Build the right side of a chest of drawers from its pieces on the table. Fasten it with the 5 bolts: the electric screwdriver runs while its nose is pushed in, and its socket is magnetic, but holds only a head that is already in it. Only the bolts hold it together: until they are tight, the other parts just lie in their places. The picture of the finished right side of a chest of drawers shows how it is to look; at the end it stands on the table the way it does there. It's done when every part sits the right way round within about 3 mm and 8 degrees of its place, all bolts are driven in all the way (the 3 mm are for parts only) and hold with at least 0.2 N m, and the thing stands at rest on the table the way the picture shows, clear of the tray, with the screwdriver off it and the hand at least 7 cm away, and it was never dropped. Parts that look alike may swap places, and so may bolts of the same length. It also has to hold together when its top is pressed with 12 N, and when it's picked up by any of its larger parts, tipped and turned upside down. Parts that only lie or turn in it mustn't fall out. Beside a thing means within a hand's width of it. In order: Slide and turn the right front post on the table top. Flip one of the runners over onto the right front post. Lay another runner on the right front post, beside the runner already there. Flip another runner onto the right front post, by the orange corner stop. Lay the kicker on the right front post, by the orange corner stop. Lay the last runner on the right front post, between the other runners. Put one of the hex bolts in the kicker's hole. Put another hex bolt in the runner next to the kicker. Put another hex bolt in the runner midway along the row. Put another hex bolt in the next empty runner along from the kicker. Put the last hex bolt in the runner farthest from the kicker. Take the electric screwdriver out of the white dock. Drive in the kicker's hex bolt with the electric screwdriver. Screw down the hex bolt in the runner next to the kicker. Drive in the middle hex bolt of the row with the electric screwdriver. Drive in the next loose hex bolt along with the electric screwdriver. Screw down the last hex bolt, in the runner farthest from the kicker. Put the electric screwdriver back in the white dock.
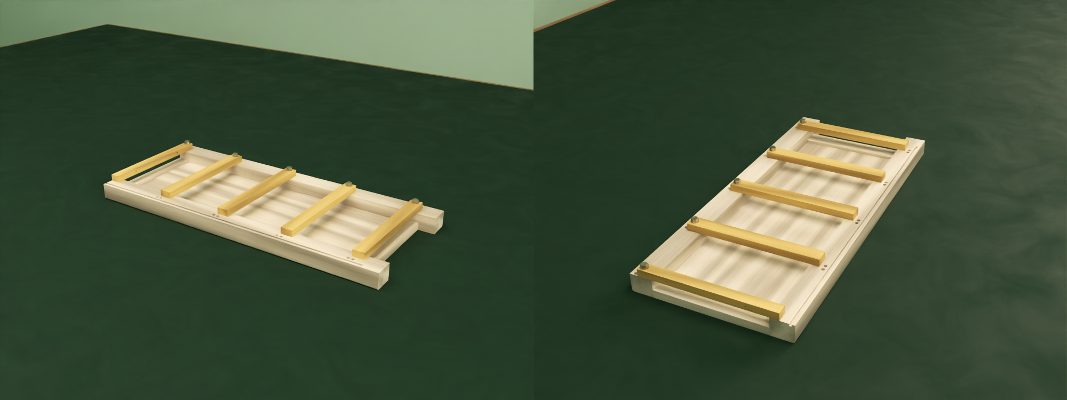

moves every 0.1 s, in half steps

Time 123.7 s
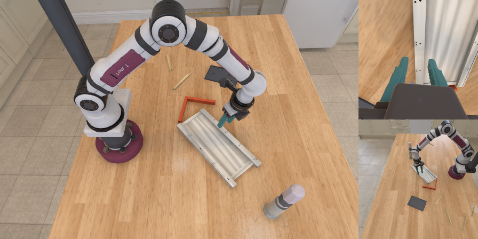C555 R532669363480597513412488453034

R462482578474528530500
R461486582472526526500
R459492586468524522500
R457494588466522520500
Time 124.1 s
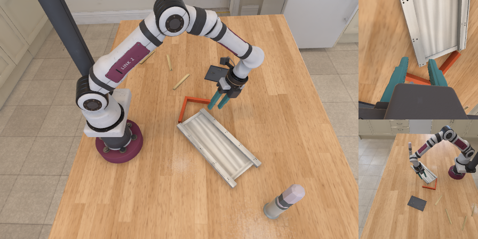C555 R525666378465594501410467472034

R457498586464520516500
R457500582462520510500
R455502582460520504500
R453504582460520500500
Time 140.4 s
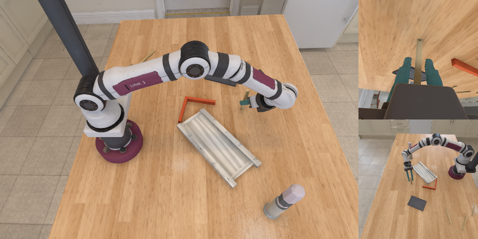C555 R556669384486583554404501474023

R498496502434500482500
R500496502432500480500
R500496502430500480500
R500498502430500480500
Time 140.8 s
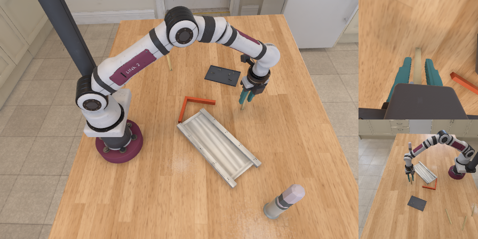C555 R556668385498600508404500474023

R500500504430500480500
R500500502432500480500
R502502500432500480500
R502502500434500480500
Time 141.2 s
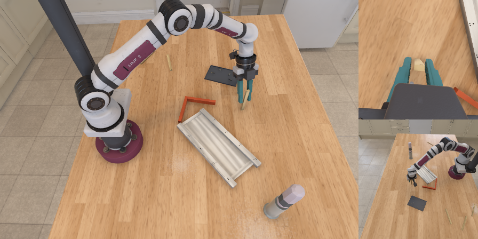C555 R556669386512592462404501473023

R502502502440500482500
R500502502450500484500
R500504500462500488500
R500504498474500492500
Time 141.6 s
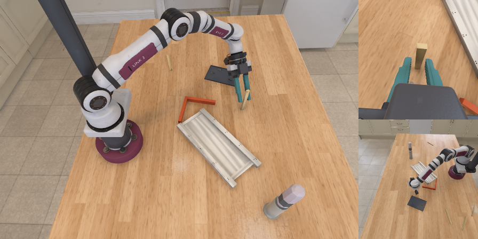C555 R556670387520573435404502472023

hold
hold
hold
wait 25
R500500500498500500477
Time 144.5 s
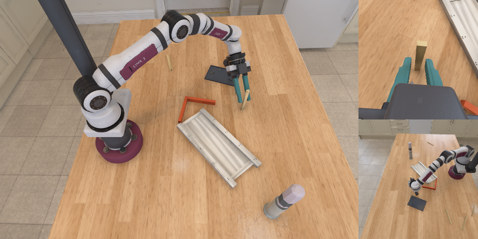C555 R556670386521571433404502472023

hold
hold
hold
R500498500
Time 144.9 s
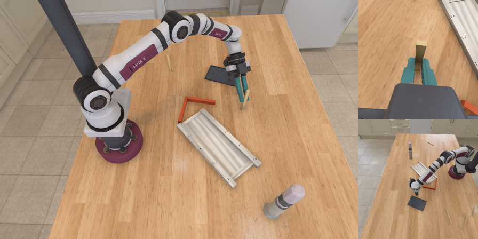C555 R556670386521570432404502472011

R500484500
R500464498502500502500
R496460484516506510500
R492470468534512520500
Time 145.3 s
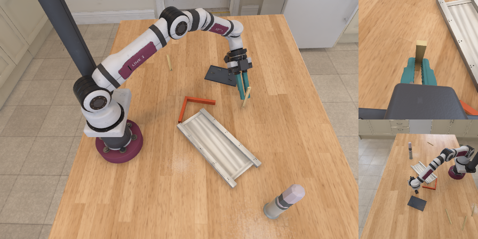C555 R556664385518574435404500473011

R490484456548518526500
R490492450556520528500
R490498444560522524500
R490500440562524520500
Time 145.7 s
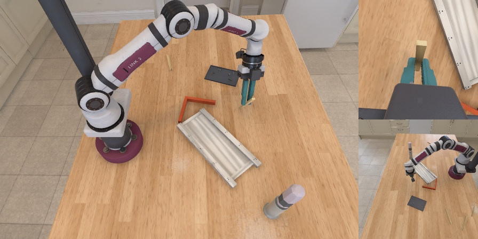C555 R554662375496594467402491485011

R490502438560526512500
R490504436558528506500
R490506432556532502500
R490506428554536498500
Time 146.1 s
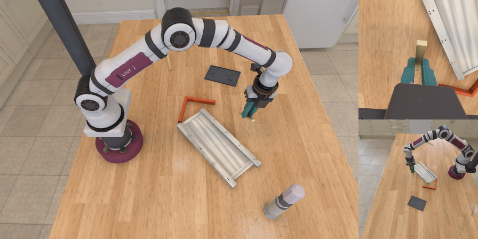C555 R552662361489599510401489500011

R490506428552540492500
R488508432546542488500
R486508434542544486500
R488508432538546484500
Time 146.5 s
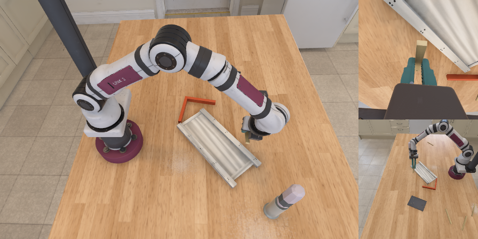C555 R550663346505589545404492527011

R490512432532550482500
R490518432526554482500
R490520432520556482500
R492522434514556482500
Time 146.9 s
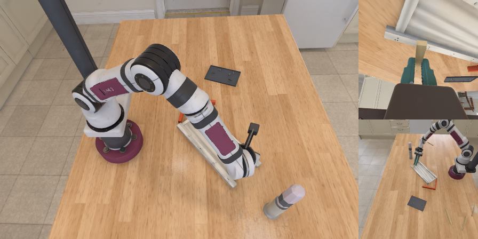C555 R547667331536576554420496559011

R494526440506552484500
R494530448500544490500
R496530464498528496500
R498530480
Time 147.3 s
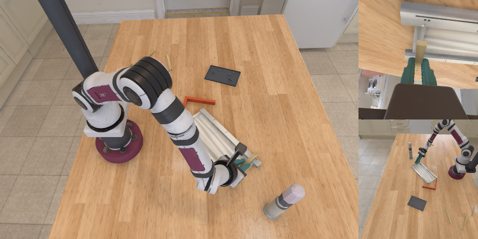C555 R546673321557571542441500581011

R498520492
hold
hold
hold
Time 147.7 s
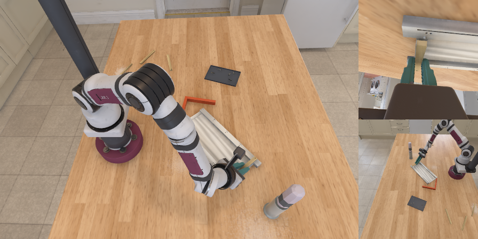C555 R545675320557571541442500581011

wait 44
R500502500
R500504500
R498504502
R498506502
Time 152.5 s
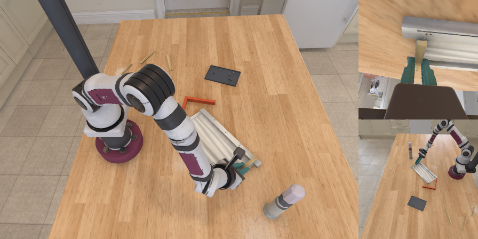C555 R545676320557571541442500581011

R500506502
R500504500
R500504500
R500506500
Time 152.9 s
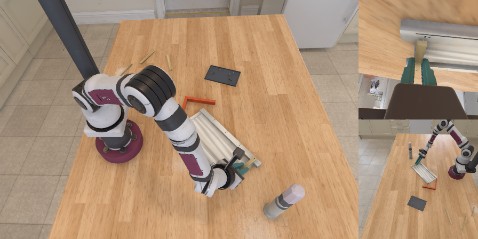C555 R545677320557571541442500581011

R500506500500500500515
R500504500500500500513
hold
hold
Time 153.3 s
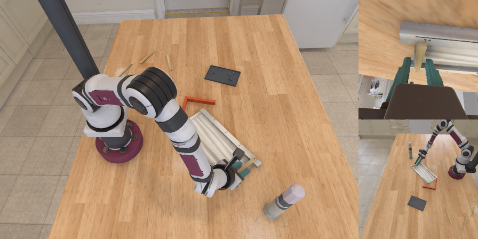C555 R545678320557571541442500581024

hold
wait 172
R500492498
R500474498
R496462486494496498500
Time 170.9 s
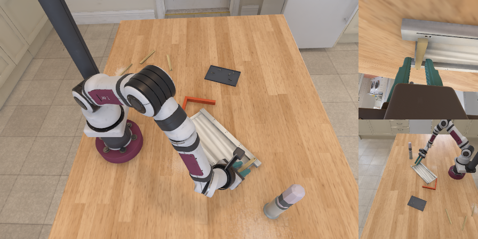C555 R545675320557571541442500581024

R488464462480486494500
R480476440468478490505
R474488428462474488500
R472494420458472488503
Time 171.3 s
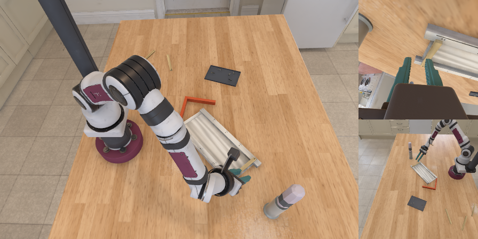C555 R542670309557575534432519571028

R469496412458474492500
R467496410458476494500
R465498410460478496500
R463498408460480496503
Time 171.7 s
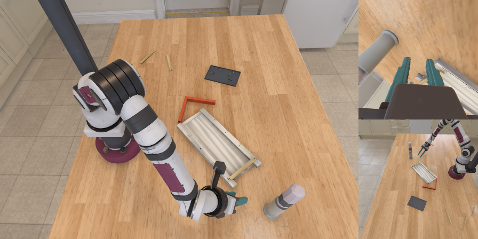C555 R535669291556580522423541549027

R461500408462480498500
R459502408462480500504
R459502410464482502500
R459504408464482504500
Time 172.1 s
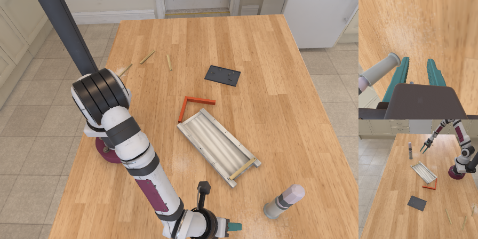C555 R527669273555583508418552526031

R459506410464480504500
R459506410462480506500
R457504408462480508500
R455504408464480510503
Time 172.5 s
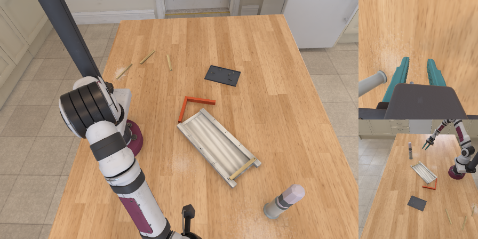C555 R518670254552585495415552500031

R455504410464480510500
R455504412464478512500
R453504412464478514500
R453504412464476514500
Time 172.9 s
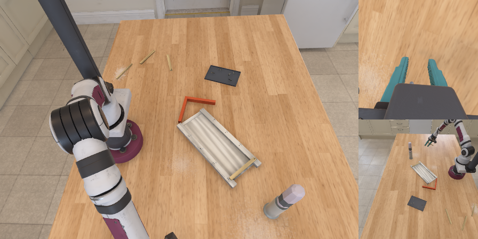C555 R509671236547586482413542474034

R453508414464474516500
R453510418464474520500
R454510422464472522500
R458510430466472522500
